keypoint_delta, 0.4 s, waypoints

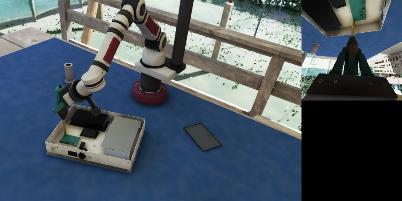R -268 623 778, -57 74 35, -51 1 -86, 34. Camera 768, 6 58 81, 100 -9 0

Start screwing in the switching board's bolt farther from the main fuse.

R500500500482502470517501528
